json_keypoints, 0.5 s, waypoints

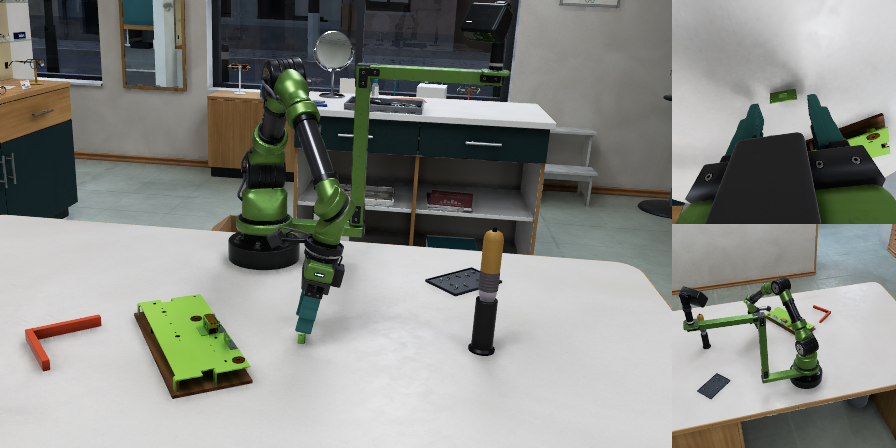R 401 164 43, 3 -21 -98, 99 15 0, 57. Camera 1586 345 612, -95 -10 -31, -12 99 4
{"arm": {"points": [397.4, 189.3, 160.1, 363.0, 158.0, 43.0, 439.3, 169.7, 42.9]}}

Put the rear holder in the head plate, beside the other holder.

{"arm": {"points": [397.3, 188.2, 134.5, 362.7, 158.3, 17.0, 439.0, 170.0, 16.9]}}
